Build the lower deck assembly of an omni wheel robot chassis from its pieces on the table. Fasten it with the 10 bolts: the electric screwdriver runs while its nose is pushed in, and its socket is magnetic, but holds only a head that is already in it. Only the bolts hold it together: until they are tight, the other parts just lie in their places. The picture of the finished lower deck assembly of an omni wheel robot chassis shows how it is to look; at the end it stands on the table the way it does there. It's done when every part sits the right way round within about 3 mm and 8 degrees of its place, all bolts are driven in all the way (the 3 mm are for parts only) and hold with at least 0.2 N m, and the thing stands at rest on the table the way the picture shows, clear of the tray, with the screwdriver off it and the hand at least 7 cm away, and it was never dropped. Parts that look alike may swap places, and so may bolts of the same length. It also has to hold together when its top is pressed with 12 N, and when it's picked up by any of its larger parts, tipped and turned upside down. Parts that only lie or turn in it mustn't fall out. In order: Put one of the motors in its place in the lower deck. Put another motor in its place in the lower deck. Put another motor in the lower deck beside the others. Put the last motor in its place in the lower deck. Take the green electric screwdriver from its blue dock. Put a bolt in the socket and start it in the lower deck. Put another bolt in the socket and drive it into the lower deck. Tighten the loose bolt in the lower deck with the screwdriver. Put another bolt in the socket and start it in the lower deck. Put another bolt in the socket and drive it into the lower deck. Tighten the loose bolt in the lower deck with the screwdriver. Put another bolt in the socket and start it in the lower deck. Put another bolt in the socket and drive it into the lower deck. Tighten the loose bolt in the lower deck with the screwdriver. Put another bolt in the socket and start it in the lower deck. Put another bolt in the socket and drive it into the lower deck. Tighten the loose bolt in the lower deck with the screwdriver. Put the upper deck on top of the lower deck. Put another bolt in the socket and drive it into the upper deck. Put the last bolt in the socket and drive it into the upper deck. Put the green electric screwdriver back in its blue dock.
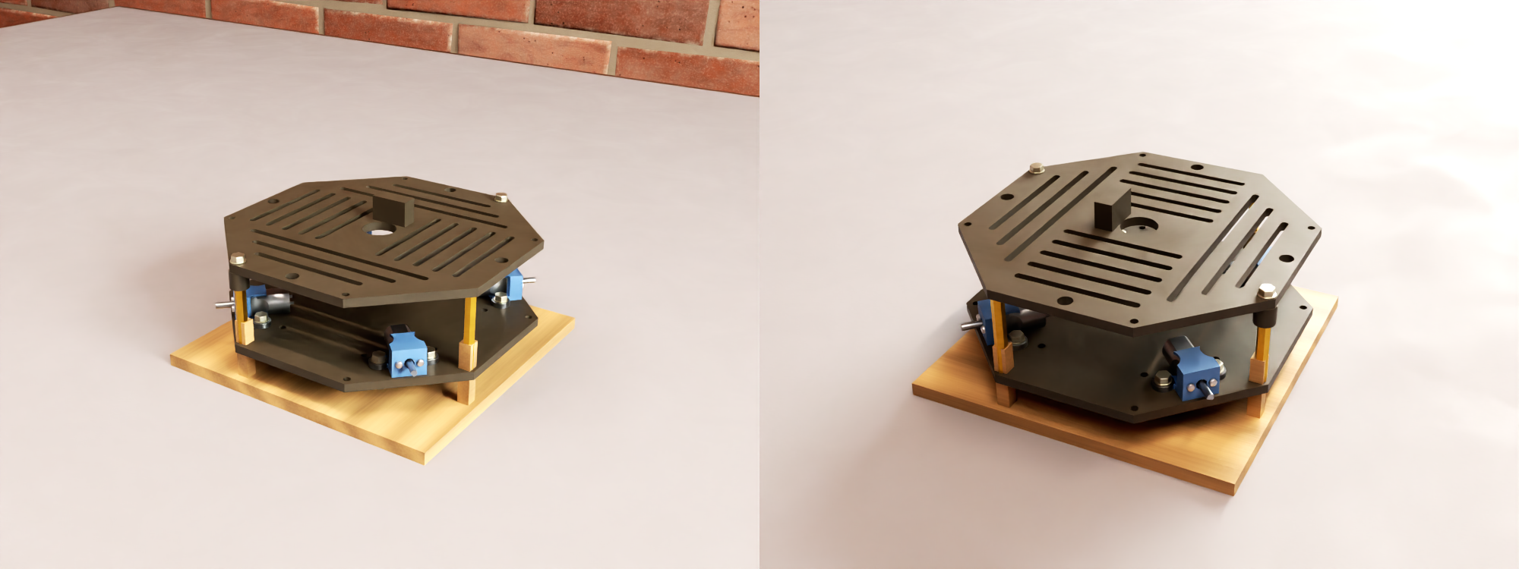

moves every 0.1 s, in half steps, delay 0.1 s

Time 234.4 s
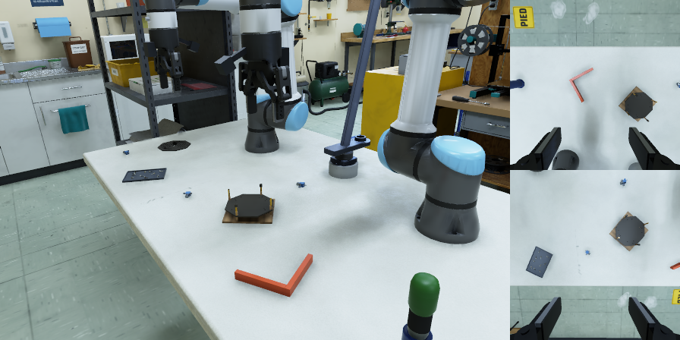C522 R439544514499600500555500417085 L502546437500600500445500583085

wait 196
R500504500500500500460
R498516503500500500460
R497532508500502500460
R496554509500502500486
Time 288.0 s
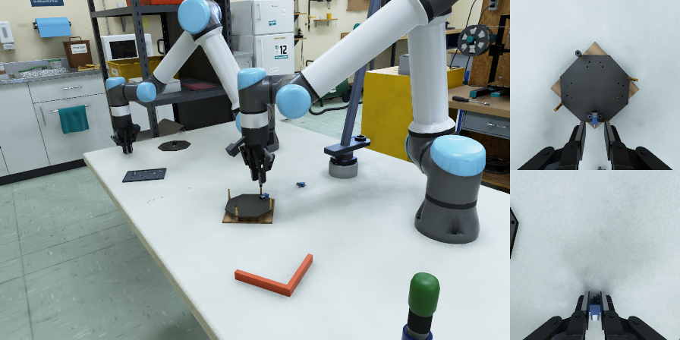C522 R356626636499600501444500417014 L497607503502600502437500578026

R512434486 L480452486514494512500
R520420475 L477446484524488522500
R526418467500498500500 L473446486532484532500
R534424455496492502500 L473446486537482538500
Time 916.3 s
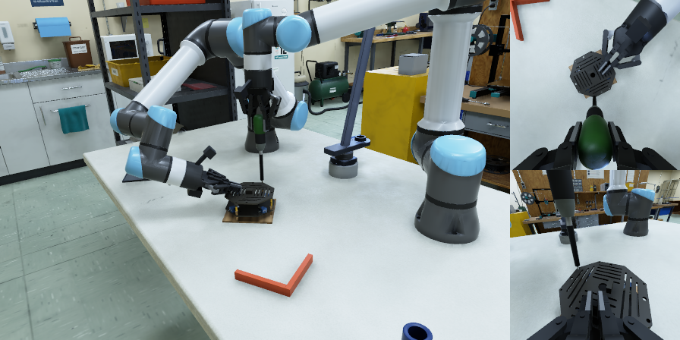C522 R481613499588541523523505403006 L500573513499600500419499558036

L500504500
hold
hold
L500500500
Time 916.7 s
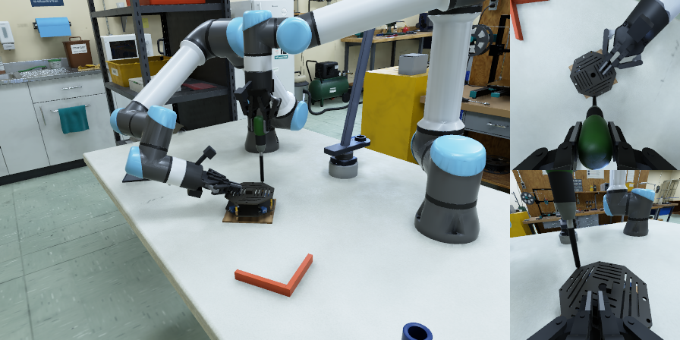C522 R481613499588541523523505403006 L500573513499600500419499558036

hold
hold
hold
hold
hold
hold
hold
L500502500
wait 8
L497500500
L496500499
L498500499
L501498498
L504498498500500500500
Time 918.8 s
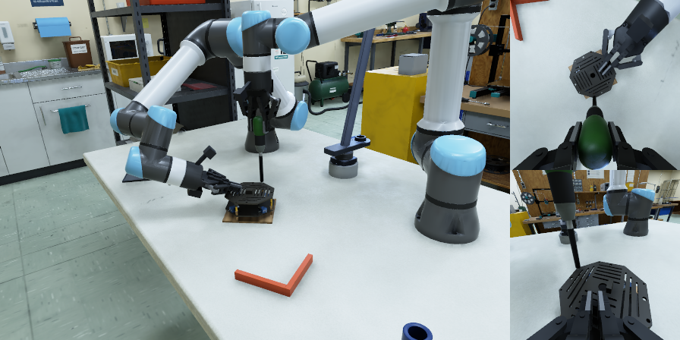C522 R481613499588541523523505403006 L500573512499600500419499558036

hold
L502500501
L500500503
L500500503
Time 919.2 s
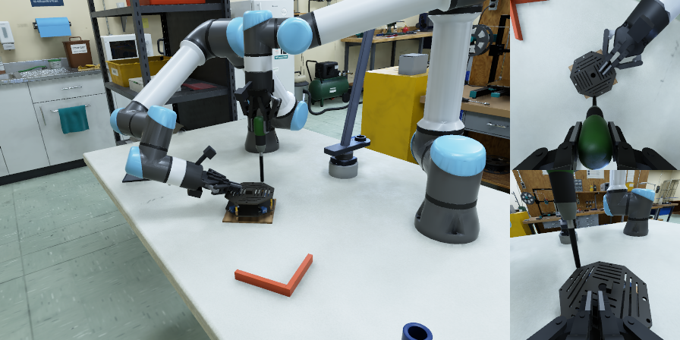C522 R481613499588541522523505403006 L500573513498600500419499558036

L499500504
L499500502
L497500500
L497500498
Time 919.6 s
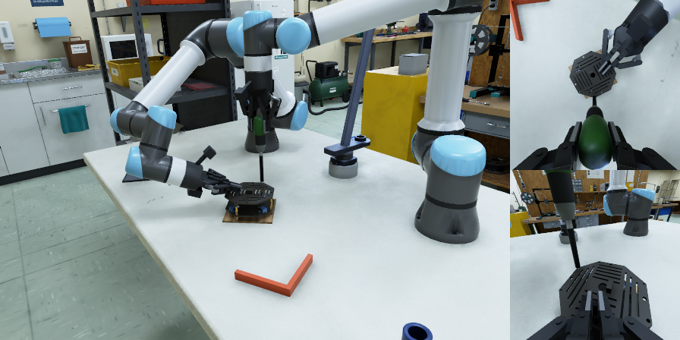C522 R481613499588541522523505403006 L500573513499600500419499558036

L500498497
hold
L502500497
hold
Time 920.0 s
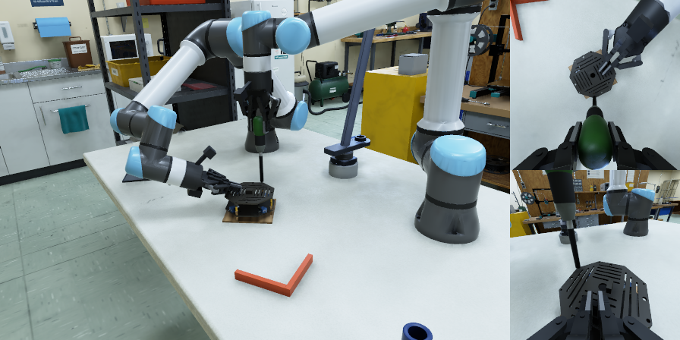C522 R481613499588541522523505403006 L500573512499600500419499558036

L503500500
L502500501
L500500503
hold
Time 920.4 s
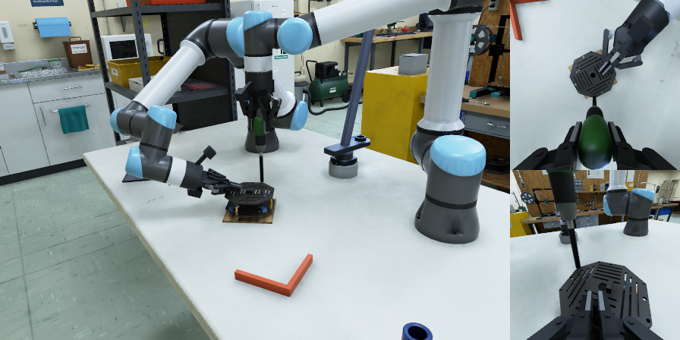C522 R481613499588541522523505403006 L500573512498600500419498558036

hold
hold
hold
hold
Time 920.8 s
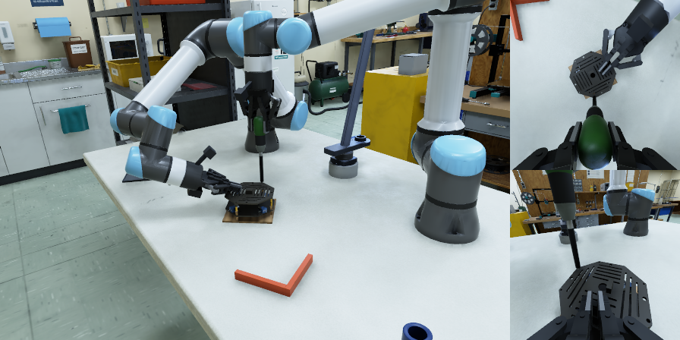C522 R481613499588541522523505403006 L500573513498600500419499558036

hold
L500502500
L500510500
L500512500
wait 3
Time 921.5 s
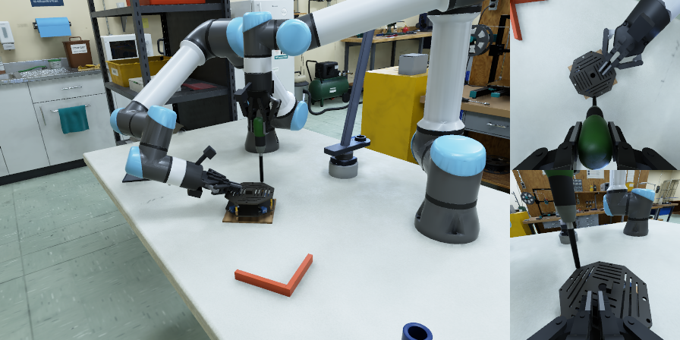C522 R481613499588541522523505403006 L500574513499600500419499558036

hold
hold
hold
hold
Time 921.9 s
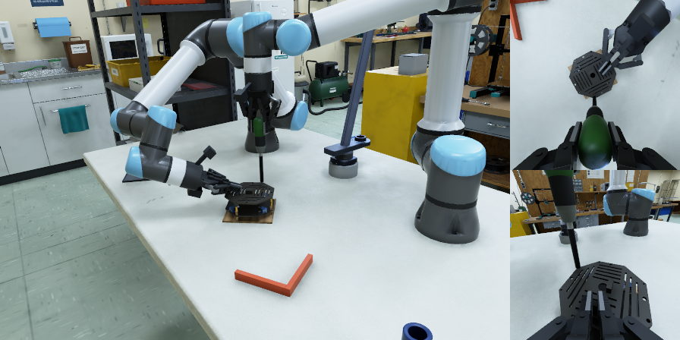C522 R481613499588541522523505403006 L500574513499600500419499558036

hold
hold
L500504500
L500500500
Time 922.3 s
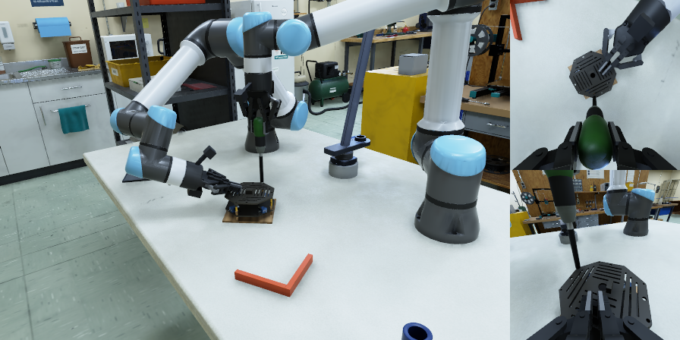C522 R481613499588541522523505403006 L500574513499600500419499558036

L500498500
hold
hold
hold
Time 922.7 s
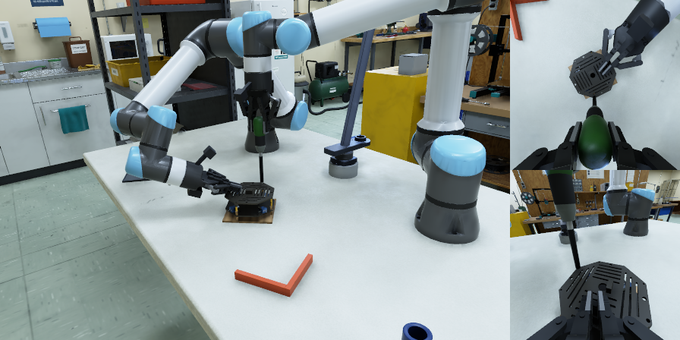C522 R481613499588541522523505403006 L500574513499600500419499558036

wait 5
L500506500
L500510500
L500510500
hold
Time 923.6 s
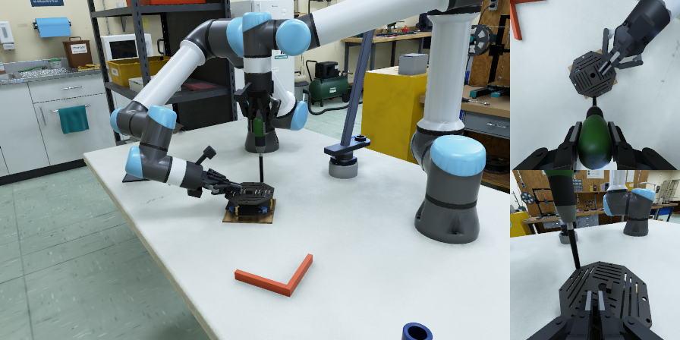C522 R481613499588541522523505403006 L500574513499600500419499558036

hold
hold
L502508501
hold
